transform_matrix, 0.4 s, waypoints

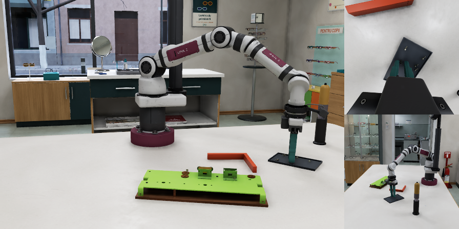R 348 392 22, -6 3 -100, -88 46 7, 14. Camera 1318 -231 385, -95 22 -20, 23 97 1
matrix: -0.462 -0.885 -0.065 0.348 -0.887 0.461 0.030 0.392 0.003 0.071 -0.997 0.022; gripper: 0.014

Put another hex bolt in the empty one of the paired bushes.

matrix: -0.549 -0.832 -0.082 0.347 -0.835 0.543 0.085 0.394 -0.026 0.115 -0.993 0.049
